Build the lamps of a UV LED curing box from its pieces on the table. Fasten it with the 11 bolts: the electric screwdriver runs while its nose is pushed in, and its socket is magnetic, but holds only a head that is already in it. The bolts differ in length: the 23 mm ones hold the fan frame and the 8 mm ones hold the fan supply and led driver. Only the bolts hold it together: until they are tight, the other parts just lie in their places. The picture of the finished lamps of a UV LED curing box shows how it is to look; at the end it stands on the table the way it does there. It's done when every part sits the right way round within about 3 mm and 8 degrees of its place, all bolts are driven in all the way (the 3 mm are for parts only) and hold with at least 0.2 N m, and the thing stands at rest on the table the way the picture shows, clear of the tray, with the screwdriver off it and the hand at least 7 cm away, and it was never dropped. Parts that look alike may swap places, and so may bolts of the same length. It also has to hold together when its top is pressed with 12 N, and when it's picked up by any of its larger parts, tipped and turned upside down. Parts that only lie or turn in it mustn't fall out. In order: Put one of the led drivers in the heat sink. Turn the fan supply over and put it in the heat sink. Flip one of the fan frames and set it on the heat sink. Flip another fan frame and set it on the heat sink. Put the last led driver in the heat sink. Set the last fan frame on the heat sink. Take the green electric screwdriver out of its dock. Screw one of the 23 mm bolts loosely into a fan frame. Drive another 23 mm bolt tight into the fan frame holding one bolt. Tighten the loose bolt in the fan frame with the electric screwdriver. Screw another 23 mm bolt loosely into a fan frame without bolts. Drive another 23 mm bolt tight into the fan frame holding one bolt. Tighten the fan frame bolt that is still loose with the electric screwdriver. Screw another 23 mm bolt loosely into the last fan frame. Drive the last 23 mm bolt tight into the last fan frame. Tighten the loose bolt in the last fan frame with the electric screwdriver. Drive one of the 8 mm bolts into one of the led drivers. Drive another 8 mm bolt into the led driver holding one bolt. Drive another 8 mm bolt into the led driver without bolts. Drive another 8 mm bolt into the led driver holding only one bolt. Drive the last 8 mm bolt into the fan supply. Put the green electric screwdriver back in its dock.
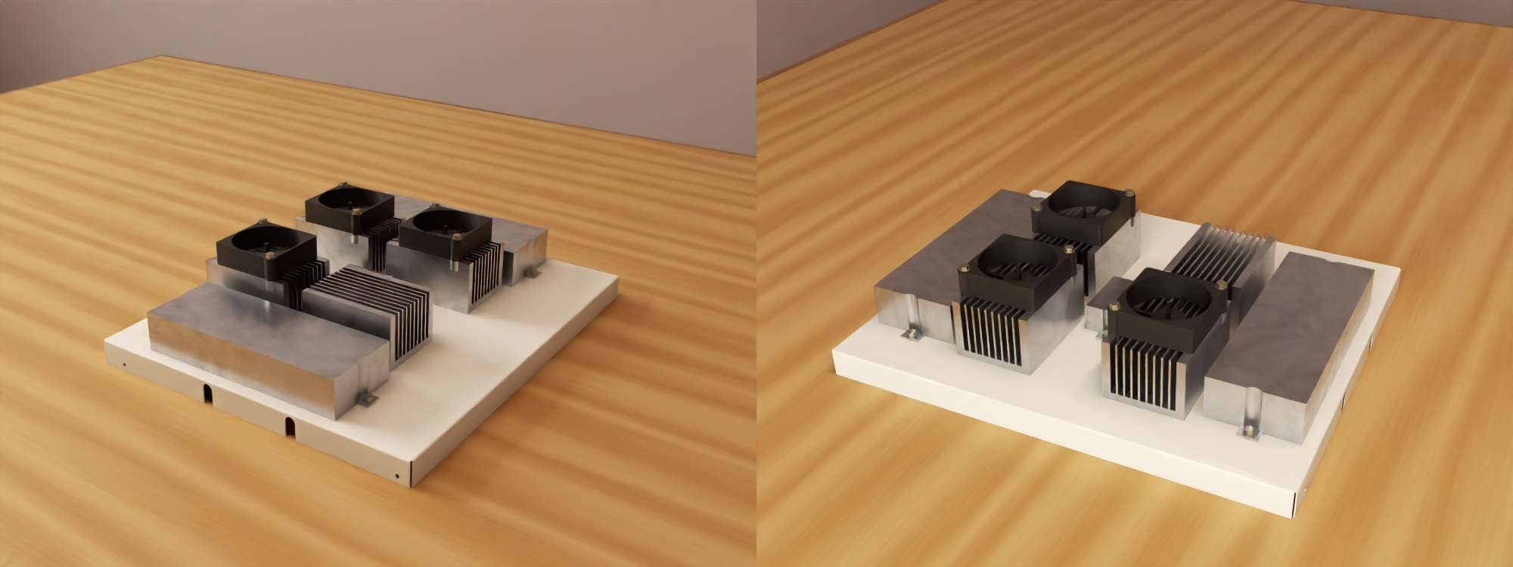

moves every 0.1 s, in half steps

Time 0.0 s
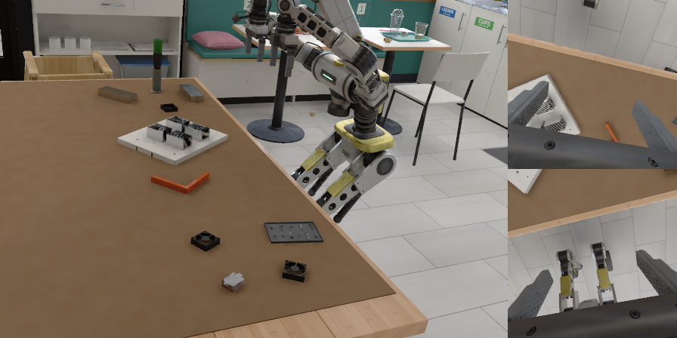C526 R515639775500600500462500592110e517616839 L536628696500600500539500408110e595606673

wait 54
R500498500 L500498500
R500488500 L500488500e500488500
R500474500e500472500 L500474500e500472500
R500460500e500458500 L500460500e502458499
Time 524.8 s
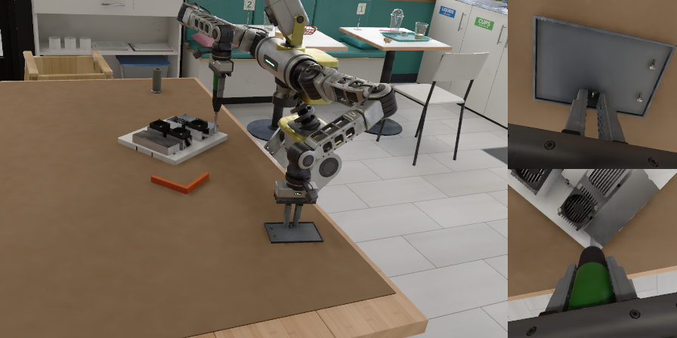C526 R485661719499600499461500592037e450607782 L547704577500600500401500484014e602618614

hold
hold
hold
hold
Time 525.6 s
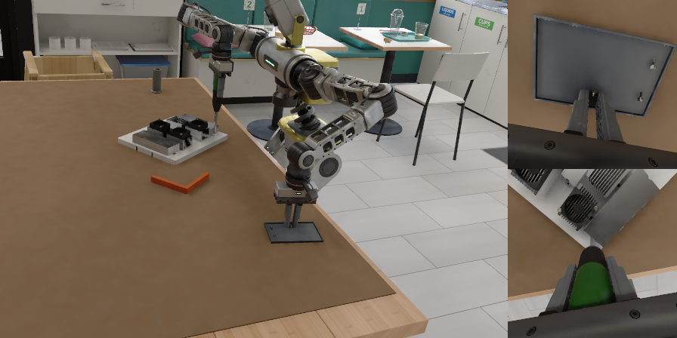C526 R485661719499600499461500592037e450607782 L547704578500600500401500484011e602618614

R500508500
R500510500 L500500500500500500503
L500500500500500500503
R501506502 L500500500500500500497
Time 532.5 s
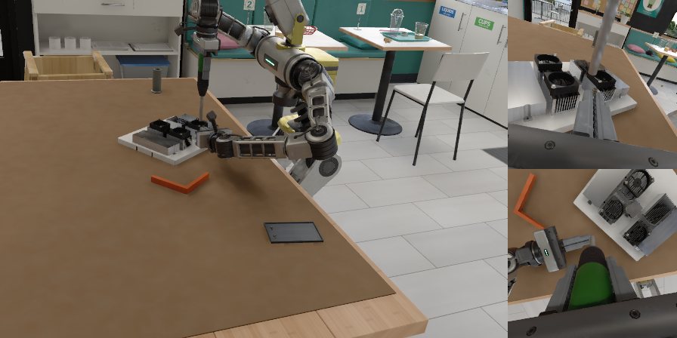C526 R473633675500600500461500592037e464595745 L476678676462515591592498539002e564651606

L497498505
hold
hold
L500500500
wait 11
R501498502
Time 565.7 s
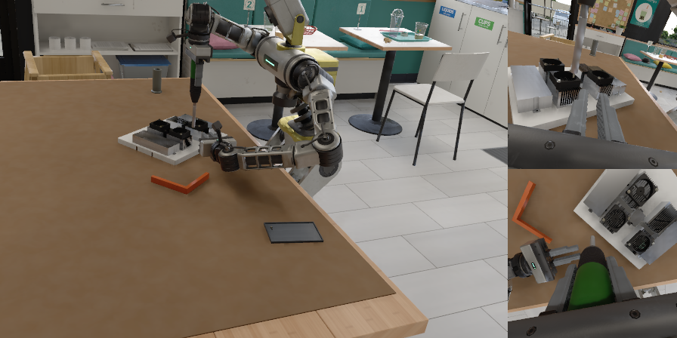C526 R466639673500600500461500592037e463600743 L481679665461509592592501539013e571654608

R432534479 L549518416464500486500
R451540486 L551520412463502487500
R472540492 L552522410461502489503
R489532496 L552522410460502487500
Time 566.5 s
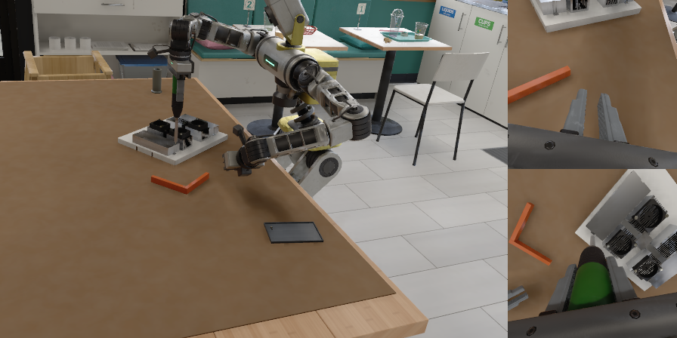C526 R454651669500600500461500592037e462607740 L503688628470562572593503536016e586632606

L552518407461502486500
L554518406461502486497
L553518405461502486500
L554516403461502486500
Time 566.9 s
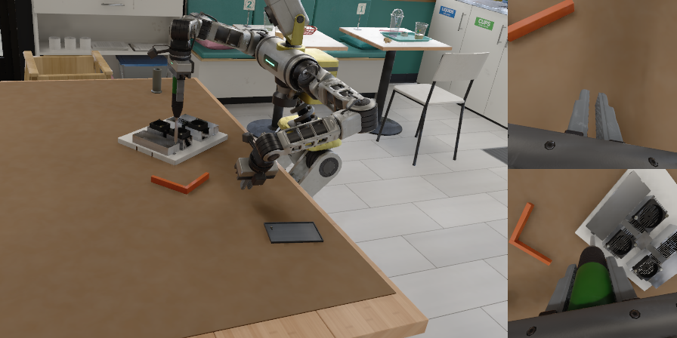C526 R454651669500600500461500592037e462607741 L516692604480586548594503534010e590627607

L554516403460502484500
L553514405460504484500
L553514405461502486500
L551514409463502484500
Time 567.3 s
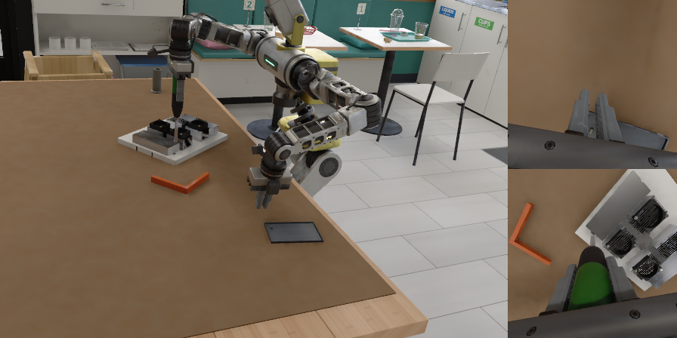C526 R454651669500600500461500592037e462607741 L528696583491597520595502531010e592624608

L547512417467502486500
L534510439475502490500
L523506462483502493500
L508502482492500497500
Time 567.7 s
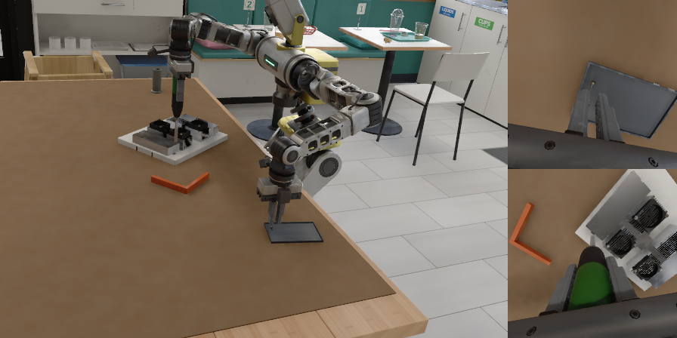C526 R454651669500600500462500592037e462607741 L536698569500600502596500530010e592624608

hold
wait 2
L500500500
hold
hold
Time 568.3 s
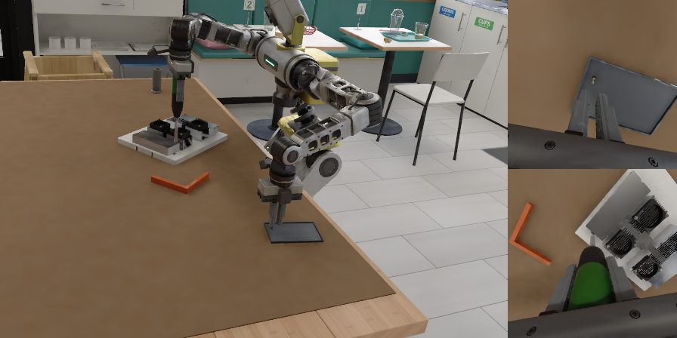C526 R454651669500600500462500592037e462607741 L536698568500600500595500530010e592624608

hold
hold
hold
hold
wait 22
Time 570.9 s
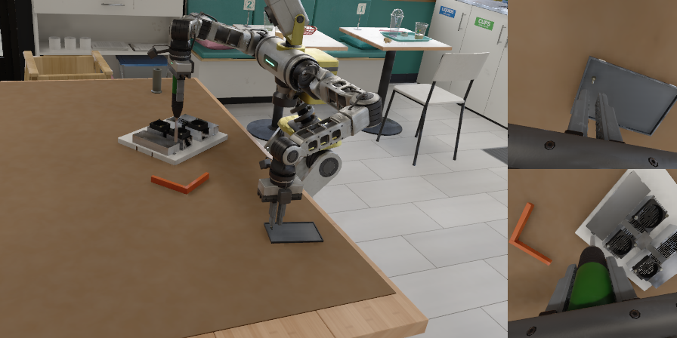C526 R454651669500600500461500592037e462607741 L536698568500600500595500530010e592624608

hold
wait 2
R500500500 L500502503
R500504500 L500506503
R500514500 L501512504
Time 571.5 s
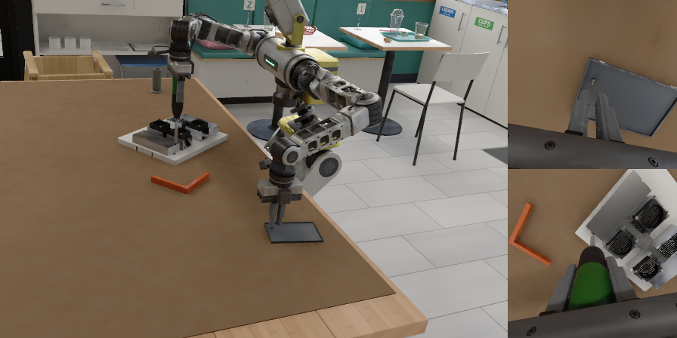C526 R454652669500600500461500592037e462608741 L536698568500600500595500530010e592624608

R498522501 L501518507498500501500
R497524503 L500518506
R500524503 L500516503
R501522502 L500516503
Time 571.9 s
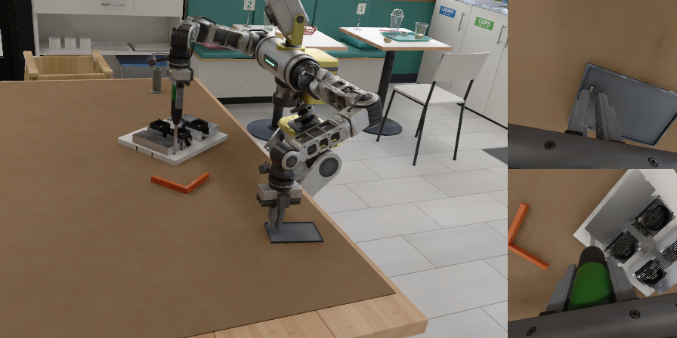C526 R454658670500600499462500592037e460610741 L536703569500600500595500530010e592624608

R500516500 L500512503
R498512501 L500508500
R500510500 L500506500
R500506500
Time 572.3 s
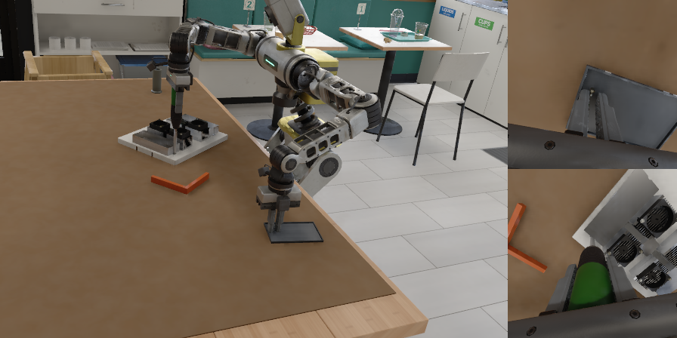C526 R454661670499600500462500592037e459612742 L536704569500600500595500530010e591625608

R498504501
hold
R497502500
R499502498
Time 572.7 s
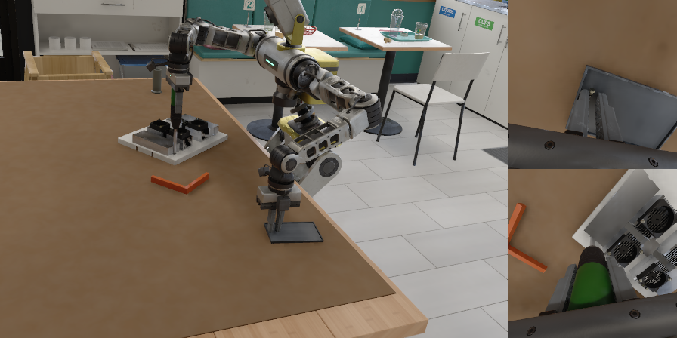C526 R453661670500600499461501592037e459613742 L536704570500600500595500530010e591625608

R500502497
R502502499
hold
R501502502
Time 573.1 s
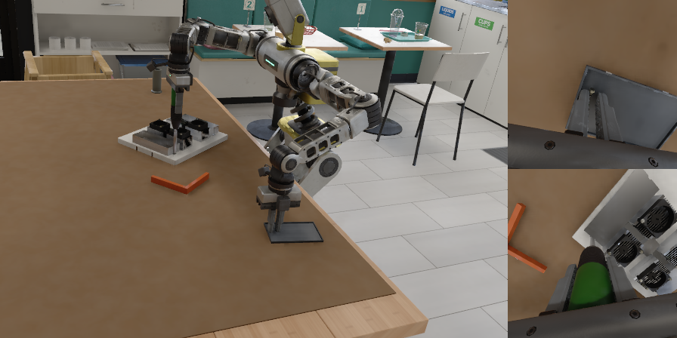C526 R454661670500600500462500592037e460613741 L536704570500600500595500530010e591625608

hold
hold
hold
R499500498
hold
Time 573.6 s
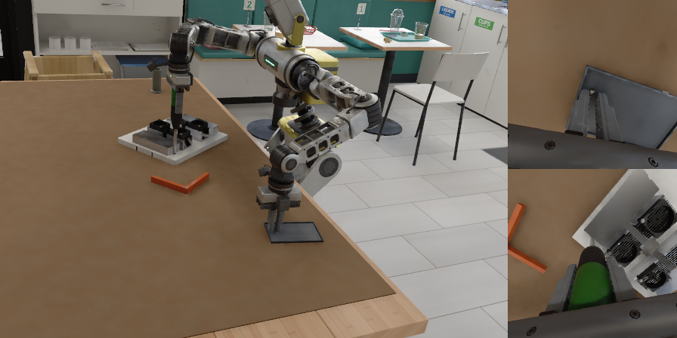C526 R454661670500600500462500592037e459612742 L536704570500600500595500530010e591625608

R500500500
hold
hold
hold
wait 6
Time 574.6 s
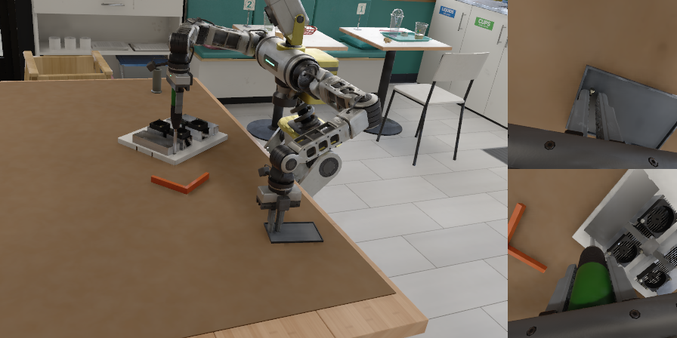C526 R454661670500600499461500592037e459612742 L536704570500600500595500530010e591625608

L500500500500502500497
R500502500
R500506500 L500500500500500500500
R500508500 L500500500500500500497
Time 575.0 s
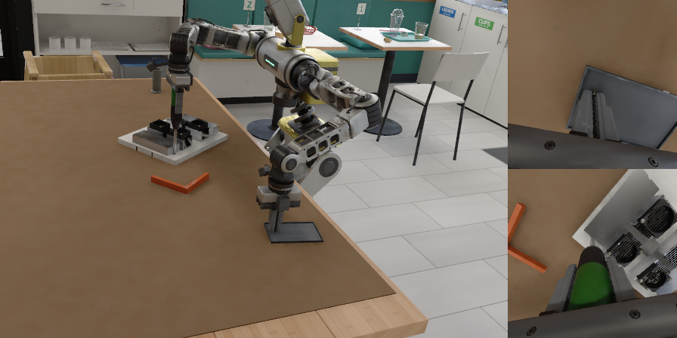C526 R454662670499600499461500592037e459613742 L536704570500600500596500529004e591625608

R500508500
R500510500
hold
hold
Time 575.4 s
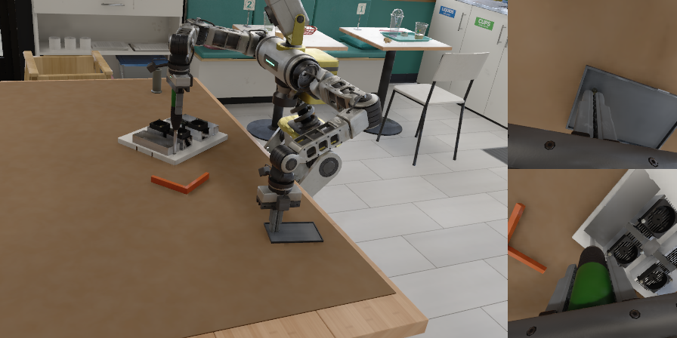C526 R454662670499600499461500592037e459613742 L536704570500600500596500529002e591625608

L500500500500500500508
R500508500 L500498500
L500494500
L499488498
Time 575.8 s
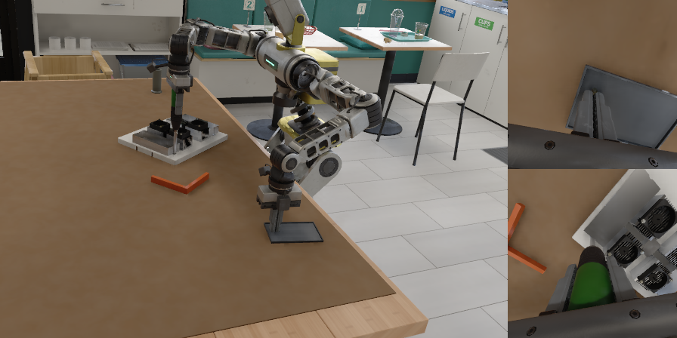C526 R454662670499600499461500592037e459613742 L536704570500600500596500529002e592624608

L499484498
L498484501
R500508500 L498488501
hold
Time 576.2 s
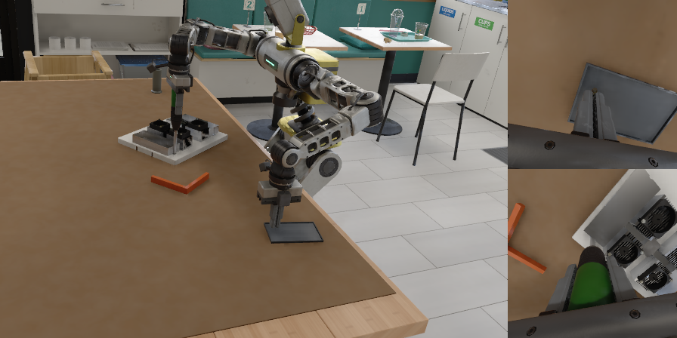C526 R454663670499600499461500592037e459613742 L536700570500600500596501529002e592623608

hold
hold
hold
hold
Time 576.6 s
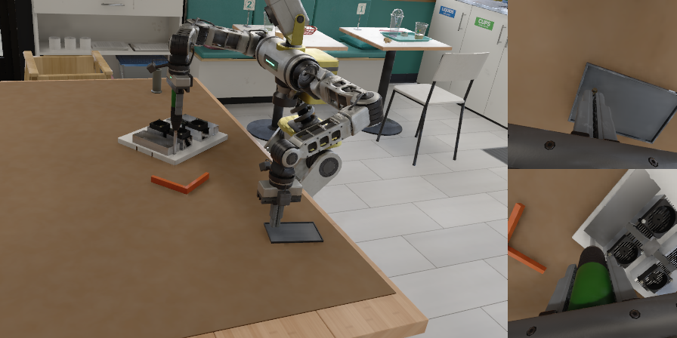C526 R454663670499600499461500592037e459613742 L536700570500600500596501529002e592623608

R500508500
hold
hold
hold
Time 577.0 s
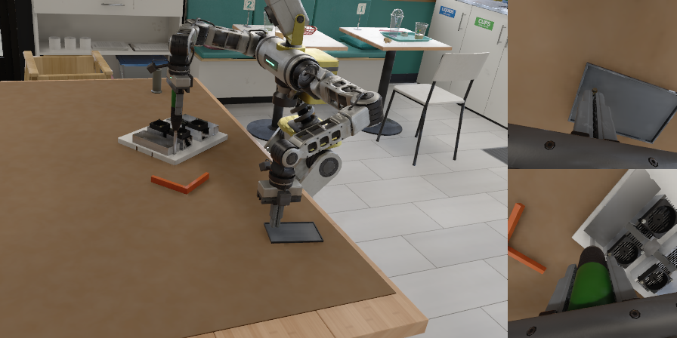C526 R454663670499600499461500592037e459613742 L536700570500600500596501529002e592623608

hold
hold
hold
hold
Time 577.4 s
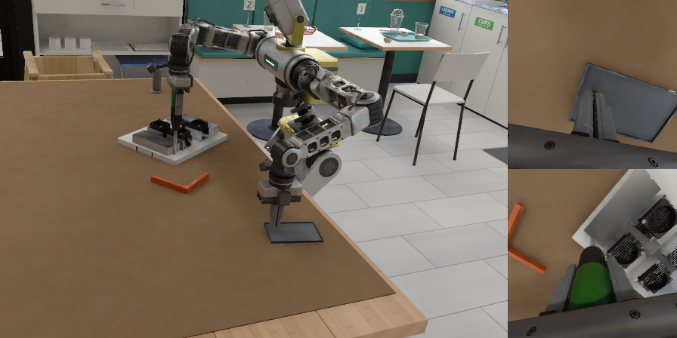C526 R454663670499600499461500592037e459613742 L536700570500600500596501529002e592623608

hold
hold
hold
hold
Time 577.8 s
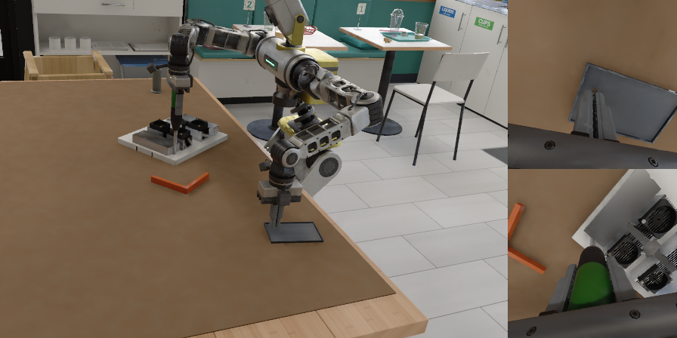C526 R454663670499600499461500592037e459613742 L536700570500600500596501529002e592623608

hold
hold
hold
hold
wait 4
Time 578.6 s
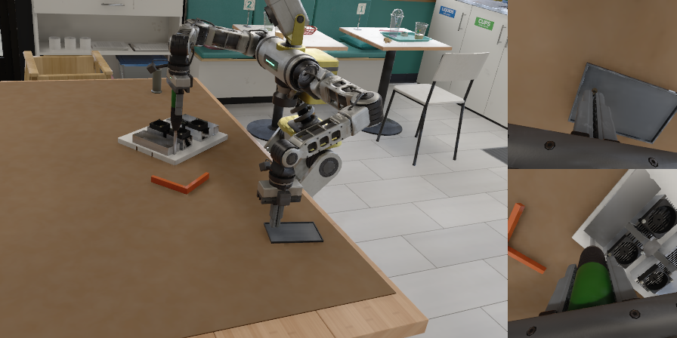C526 R454663670499600499461500592037e459613742 L536700570500600500596501529002e592623608

R500504500 L495498510503498500500
R500502500 L488496523508498503500
R500496500 L475494545517500507500
R500490500 L461490568523500509500
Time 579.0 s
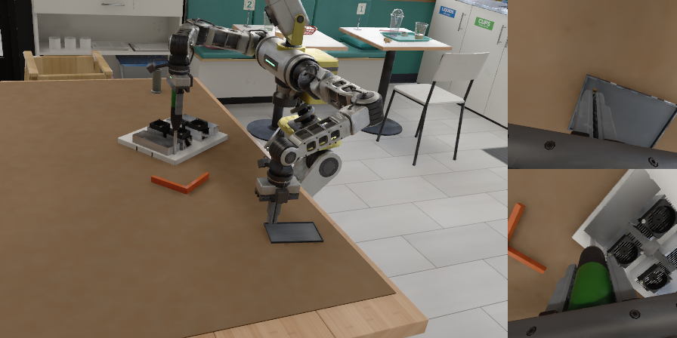C526 R454662670499600499461500592037e459613742 L533700575497600506595501530002e592623608

R500478500 L451486584530498511500
R500462500 L449484591533498514500
R508450501 L449484594533498514500
R517444504 L449484594535496513500
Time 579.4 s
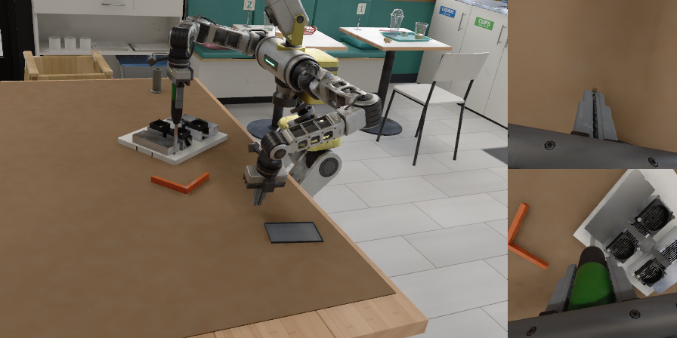C526 R454656670500600500462500592037e460610741 L522696595488595529595503532002e591625608

R531436508 L449482594535498513500
R546432513 L446482594533498514500
R556430515 L448482593533498514500
R558430519 L449482591535498513500
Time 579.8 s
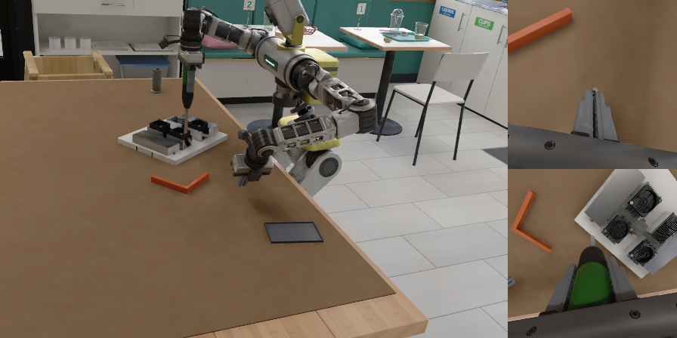C526 R464641672499600499461500592037e462602743 L510692615478583552594503534002e589629607

R554440517e513460510 L449480591535498513500
R543458513 L449480594535498513500
R529478509 L449480594533498511500e475526495
R514494504 L449480591532498512500
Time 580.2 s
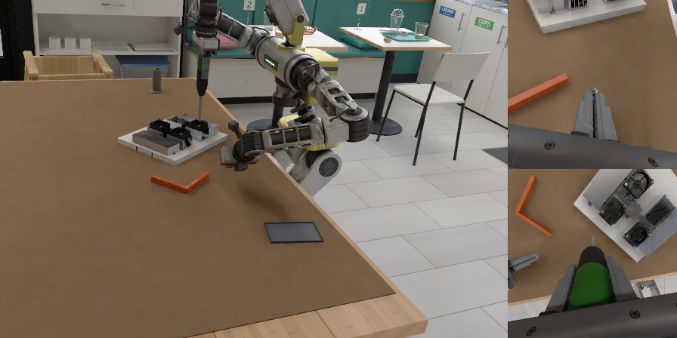C526 R473632675499600500461500592037e464595745 L500689633471567569593503536002e584635606

R504502502 L449480588533498514500
L451480590535500513500
R500498500 L449478588533500511500e463544500
L451478590533498511500
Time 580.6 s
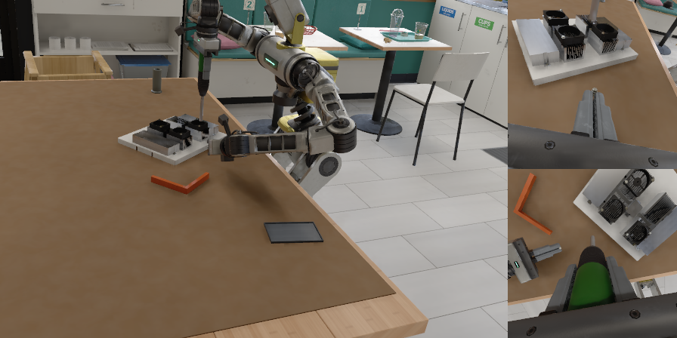C526 R474633675500600500462500592037e464596745 L487683656465542584593502537002e576644606

L451476587533498511500
L453478583530498511500
L462484567525498510500
L475490545518500506500
